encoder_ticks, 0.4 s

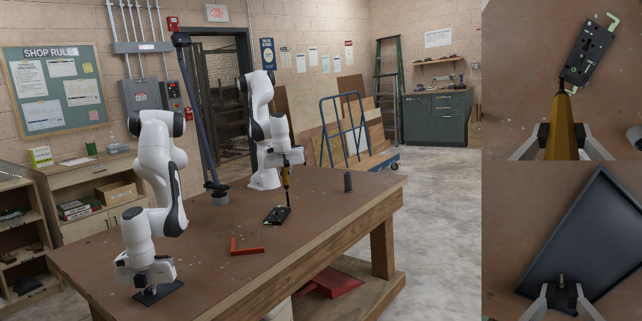R joints -20 37 -18 120 25 26 -188, 490 -729 18, 0 0 -100, 77 64 0, 13. L joints -34 -3 71 140 3 40 -7, 442 74 205, 0 1 -100, -66 -75 -1, 28. Camera 1510 -1163 643, -73 66 -21, 69 72 -13
1816,2475,1841,3414,2337,2346,-89,13,1660,2017,2858,3646,2085,2508,1967,28

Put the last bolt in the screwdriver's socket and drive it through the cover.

1823,2452,1838,3442,2334,2339,-87,13,1660,2015,2858,3645,2086,2509,1966,0
